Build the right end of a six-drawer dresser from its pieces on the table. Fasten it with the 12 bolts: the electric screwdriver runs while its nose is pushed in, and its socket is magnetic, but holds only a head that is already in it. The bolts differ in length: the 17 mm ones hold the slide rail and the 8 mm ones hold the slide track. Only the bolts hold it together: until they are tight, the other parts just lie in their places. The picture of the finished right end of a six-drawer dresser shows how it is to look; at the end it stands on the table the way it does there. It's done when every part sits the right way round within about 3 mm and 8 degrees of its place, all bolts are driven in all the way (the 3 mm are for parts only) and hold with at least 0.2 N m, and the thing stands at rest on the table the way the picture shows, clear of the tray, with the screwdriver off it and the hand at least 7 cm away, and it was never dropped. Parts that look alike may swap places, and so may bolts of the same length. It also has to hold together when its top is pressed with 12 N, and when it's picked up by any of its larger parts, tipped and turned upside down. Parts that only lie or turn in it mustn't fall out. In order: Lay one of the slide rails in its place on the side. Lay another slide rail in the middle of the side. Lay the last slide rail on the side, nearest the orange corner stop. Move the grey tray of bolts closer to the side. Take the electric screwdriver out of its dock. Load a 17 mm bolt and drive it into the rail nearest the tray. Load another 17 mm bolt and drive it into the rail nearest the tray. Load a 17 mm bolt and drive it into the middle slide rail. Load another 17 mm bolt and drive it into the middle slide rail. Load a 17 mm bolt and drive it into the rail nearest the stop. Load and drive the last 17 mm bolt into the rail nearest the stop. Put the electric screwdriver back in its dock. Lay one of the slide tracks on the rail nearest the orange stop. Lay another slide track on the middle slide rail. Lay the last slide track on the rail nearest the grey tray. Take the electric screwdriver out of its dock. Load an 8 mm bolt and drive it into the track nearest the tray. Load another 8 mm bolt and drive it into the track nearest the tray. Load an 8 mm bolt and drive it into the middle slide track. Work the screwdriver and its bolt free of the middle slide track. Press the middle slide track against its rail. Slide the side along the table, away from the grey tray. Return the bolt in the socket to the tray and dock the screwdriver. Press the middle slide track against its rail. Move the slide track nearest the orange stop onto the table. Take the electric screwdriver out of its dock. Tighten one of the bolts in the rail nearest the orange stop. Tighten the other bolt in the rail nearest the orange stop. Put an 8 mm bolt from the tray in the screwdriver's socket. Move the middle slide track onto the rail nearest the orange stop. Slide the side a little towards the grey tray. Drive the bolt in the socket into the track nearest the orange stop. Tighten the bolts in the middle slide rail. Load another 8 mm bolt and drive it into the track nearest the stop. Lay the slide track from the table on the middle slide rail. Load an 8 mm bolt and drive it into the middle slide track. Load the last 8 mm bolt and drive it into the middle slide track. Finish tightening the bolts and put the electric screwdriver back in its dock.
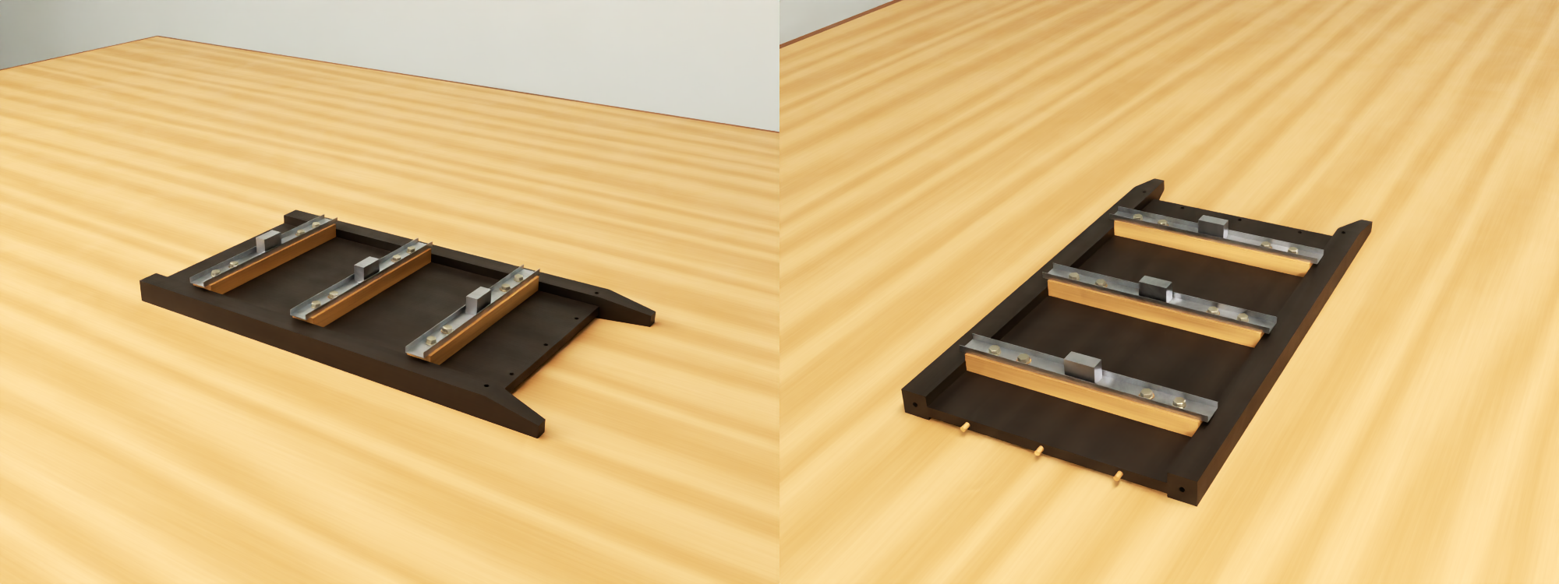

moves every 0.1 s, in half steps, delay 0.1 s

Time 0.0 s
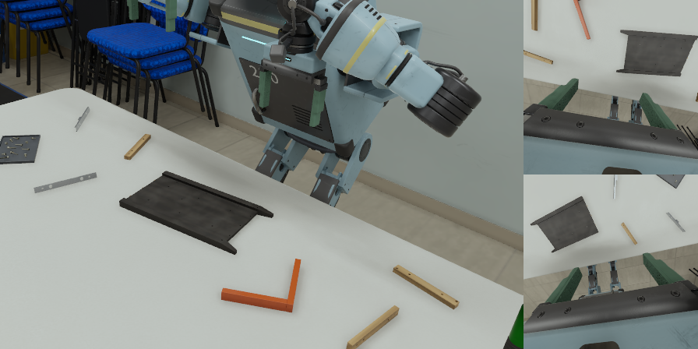C530 R441585559500600500422500562110e399566612 L517606494500600500422500562110e583586474

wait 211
R500508503500498500474
R498526507500496500500e495500519
R497548512500492500500e491498537
R496568518500490500500e489496549
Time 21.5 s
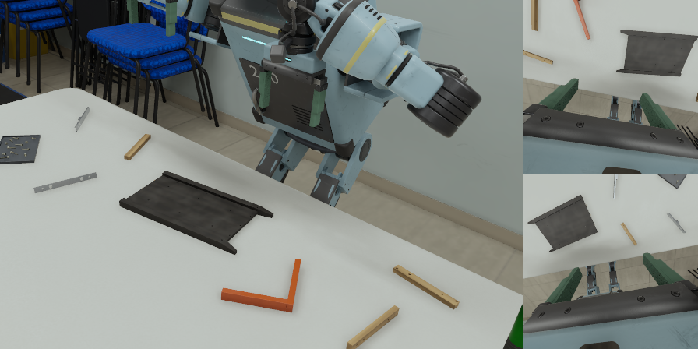C530 R440589559500600501420499561110e399567614 L517606494500600500422500562110e583586474

R496580521500488500500e487506548
R496586521500486500500
R496590521500484500500e482542529
R494592522499484498500
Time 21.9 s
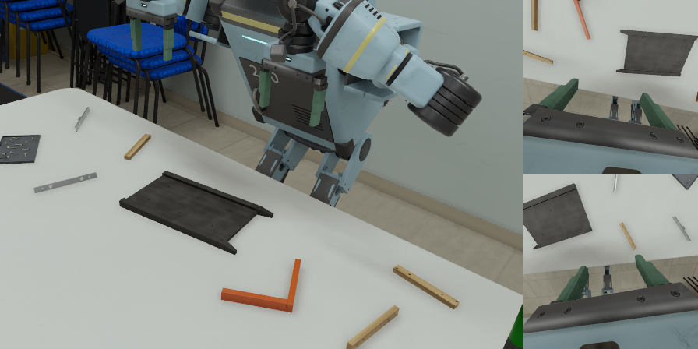C530 R440607564500600501415499553084e396569623 L517606494500600500422500562110e583586474

R494594525499484498500
R494594525500484500500
R494592525500486500500e491544527
R493592523500486500500
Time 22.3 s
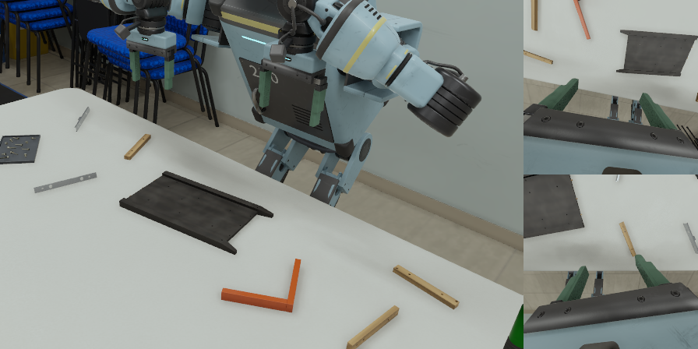C530 R438627569500600501409500542084e393580629 L517606494500600500422500562110e583586474

R493592523500484500500
R495594524500484500500
R494588522500484500500
R494586522500486500500
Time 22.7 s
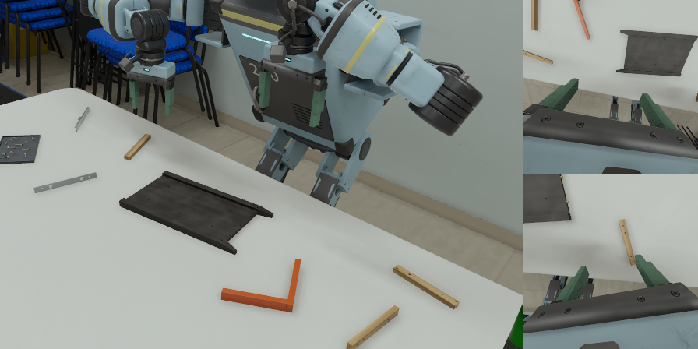C530 R437647574500600501405500531084e391590635 L517606494500600500422500562110e583586474

R496576521500488500500
R498558517500490500500
R500536510498494501500
R501516504
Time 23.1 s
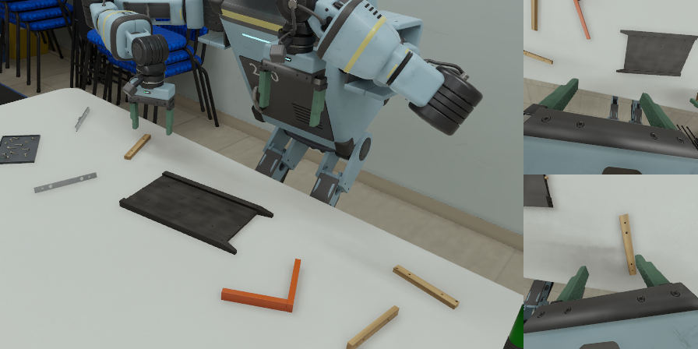C530 R436662578500600501403500523084e392598640 L517606494500600500422500562110e583585474

hold
hold
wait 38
R494504499500500500460
R484510502500500500460
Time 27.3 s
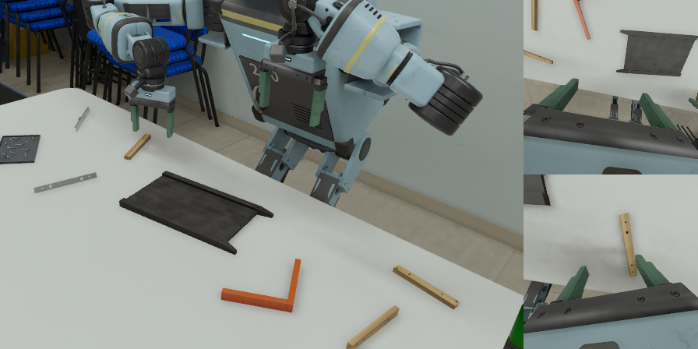C530 R436663578500600500403500523084e392599640 L517606494500600500422500562110e583585474

R472518504502500499460
R464528505500500500469
R461530505
R466526506
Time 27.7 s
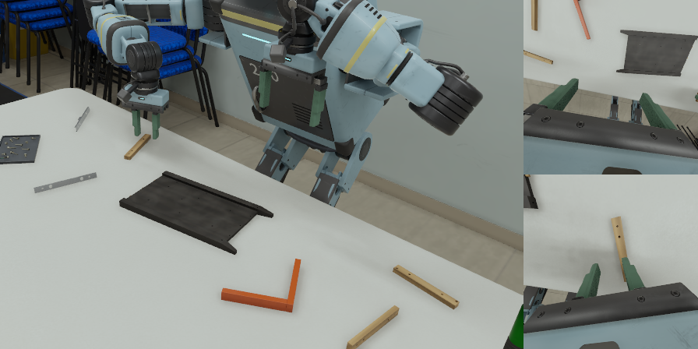C530 R431667579500600501403500523033e392600644 L517606494500600500422500562110e583585474

R478516504
R491508502
hold
hold
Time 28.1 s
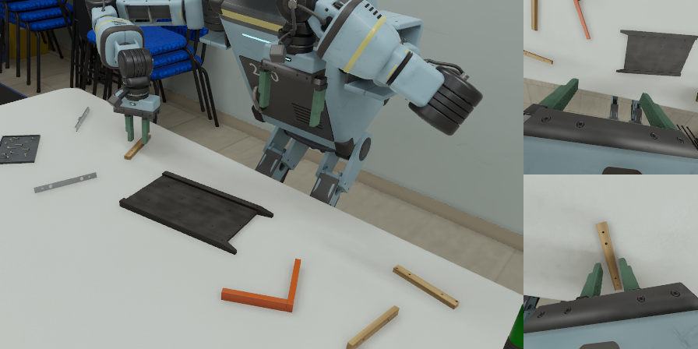C530 R426670580500600500403500523030e393601647 L517606494500600500422500562110e583585474

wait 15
R500502500
R498512501
R498520501
R500522500
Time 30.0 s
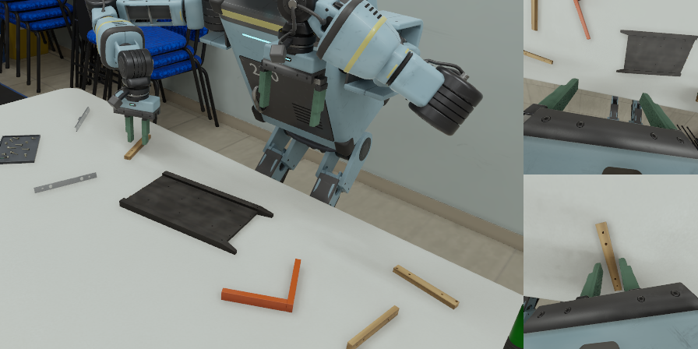C530 R426671580500600500403500523030e393602647 L517606494500600500422500562110e583585474

R500518497
hold
hold
R500500500500500500470
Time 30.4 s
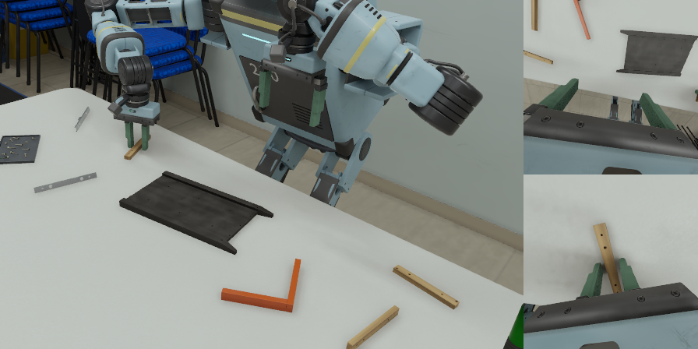C530 R426675579500600500403500523030e393603647 L517606494500600500422500562110e583585474

hold
R500498500
hold
hold
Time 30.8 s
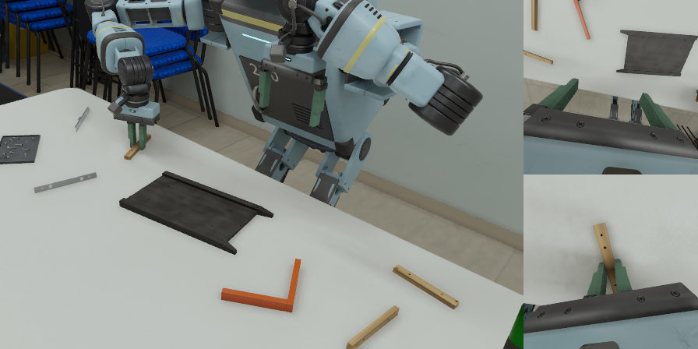C530 R426675579500600500403500523015e393603647 L517606494500600500422500562110e583585474

hold
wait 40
R500498500 L498502501501498502460
R500480500 L485510509506490508460e508500501
R499458498 L467522520515478516460
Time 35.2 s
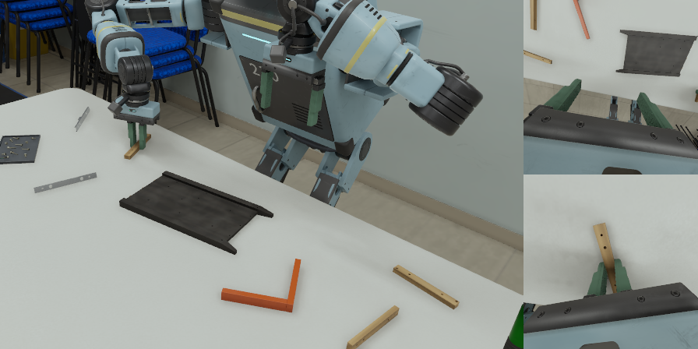C530 R426674580500600500403500523015e393603647 L517607495499600501421499561093e583586474

R502436493497516492500 L448540535527464525460
R507428490493534485500 L433556547537454532462
R508440481489556479500 L423558554546448533500
R509464475488572471500 L419560555553446533500e521558504
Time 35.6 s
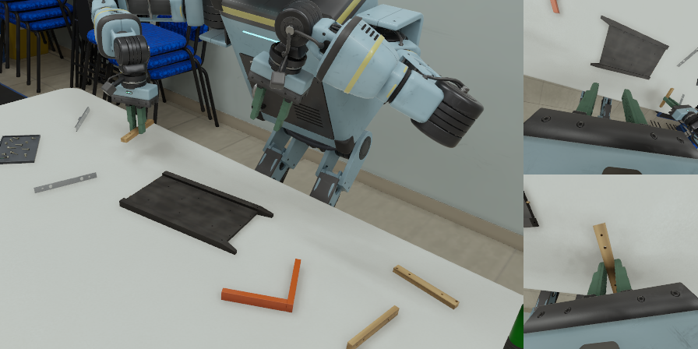C530 R427661578506600496408508539015e393598650 L505616503477596519410472534036e586591475

R508478471490578465500e505500529 L417560556558448529500
R508480468492578460500 L417556556561452526500
R508478468497576457500 L416552555565456523500
R509482473502574453500 L418554551569460520500
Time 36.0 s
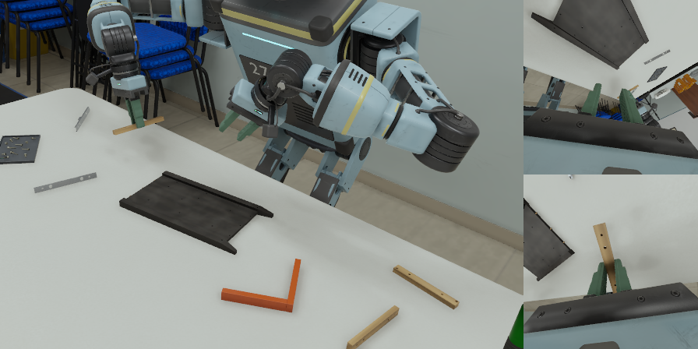C530 R429656571526595481449530581015e394597656 L487629515449575542414451483034e588605476

R509480473505572451500 L417554549572464518500
R509482473508572448500 L418554548574468514500
R509482473511568446500 L422550553575474513500
R508480474515564443500 L426548555575480513500
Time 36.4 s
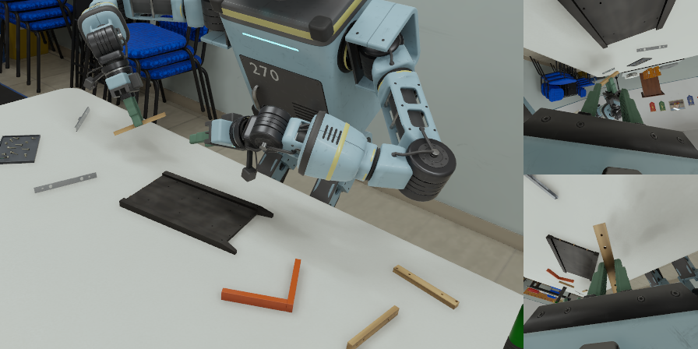C530 R431651565545583466511533594015e395599660 L469640526430541558429464440034e585624481

R508480474519560440500e500500507 L427540559570486509500
R509480473521558439500 L427530559560490506500
R508478471524554436500 L437514549545494506500
R508476471527550434500 L450502536526496505500e455538543
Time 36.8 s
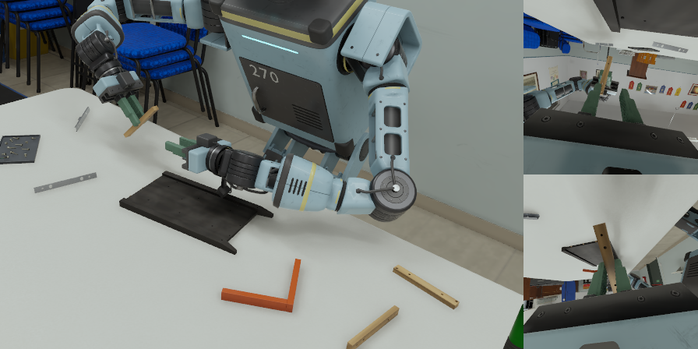C530 R433647559560565453560503580015e396599661 L454648538423507563437494423034e575648494

R509478473530544431500 L471498518512498503500
R506478472532540430500 L489500506
R505478474534536429500
R503476475537532426500
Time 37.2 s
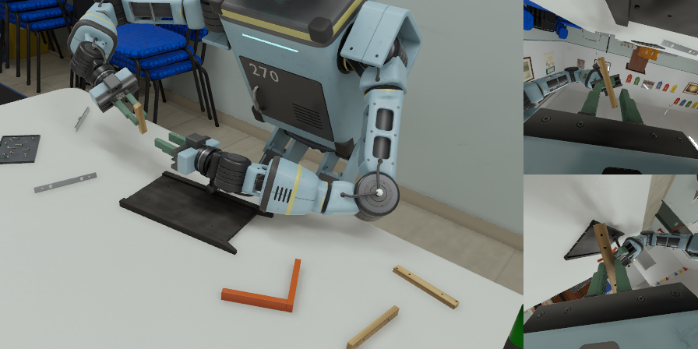C530 R434642553571543444570451552015e395602660 L449648541422500562438500422034e568653500

R505476474537526426500
R511476471538522425500
R522478466538516425500
R531482461538512428500e496524462
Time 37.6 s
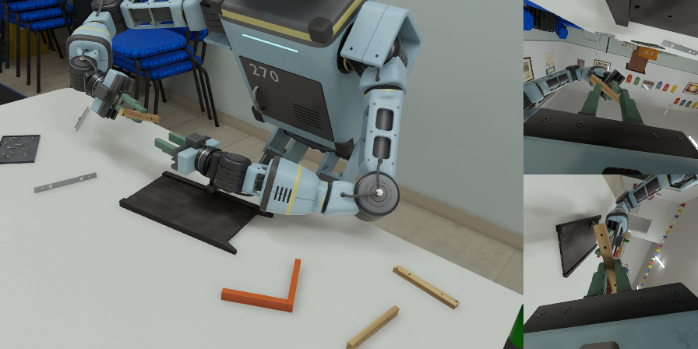C530 R436637547577518439537409521015e395606656 L449648542422500562438500422034e568653500

R538488461529506442500
R538492464521504461500
R526496478511502479500
hold
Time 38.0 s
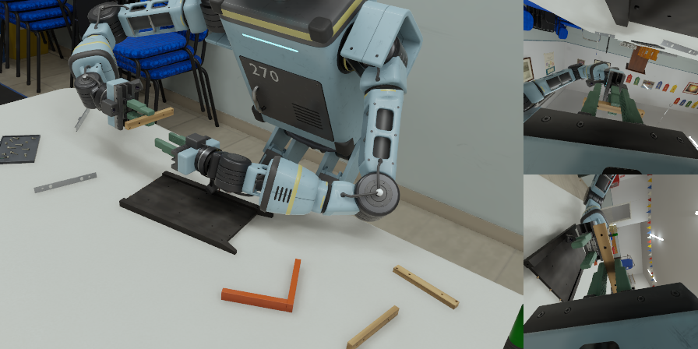C530 R443634539578500438501400500015e394612648 L449648541422500562438500422034e568653500

R501498502
hold
R500500500
hold
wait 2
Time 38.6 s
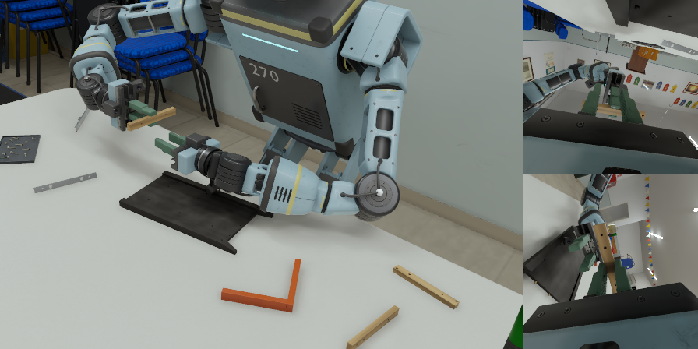C530 R444634539578500438500400500015e394612647 L449648542422500562438500422034e568653500

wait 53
R502500499498500504500 L505498496
R502504496491500517500 L521498484
R504508492483498533500 L541500471494500499500
R506512488475496550500 L561502458480502497500
R507516487469492562500 L573504451463504498500
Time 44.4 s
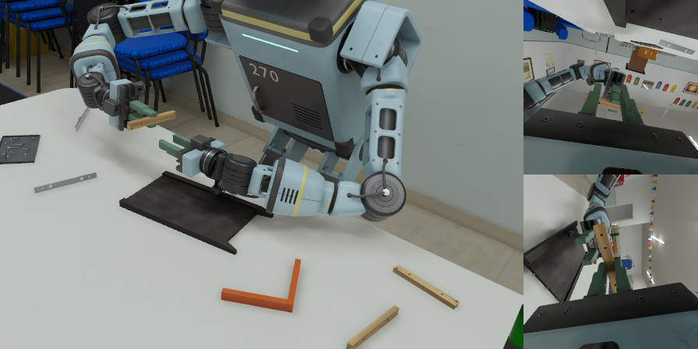C530 R444635538578505438512401507015e394612647 L453647538422501562438499422034e573652499

R506520485467488568500e491470479 L572504452449506499500
R507522482468484570500 L567504459440508498500
R505520484468480570500 L565502460438512498500
R506518485468476570500 L565502460439516496500
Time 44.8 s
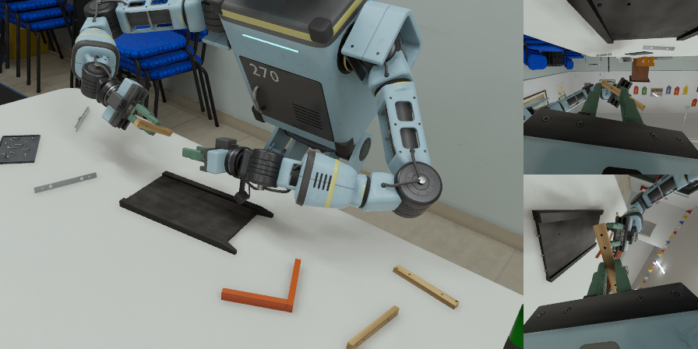C530 R446639535575528440554422531015e393606642 L468648528424524561435473429034e587640489

R505518484470470569500 L568500460438520495500e540428474
R502518483473466566500 L570500459440524494500
R502518483474464565500 L571502458443528491500
R503518485476460564500 L571504458445530491500
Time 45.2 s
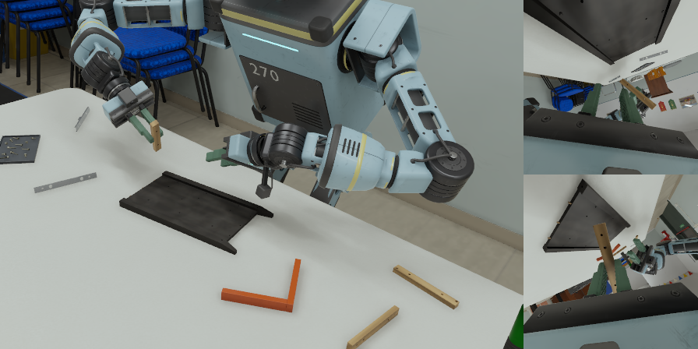C530 R447643532567552446573467559015e392600634 L483648520434553553425448458034e596625484

R505516486479456564500e502460450 L570504456445532491500
R502516486480452563500 L570502456447536487500
R502514486482448559500 L570500456451538485500
R503516488485446557500 L569500455453540485500
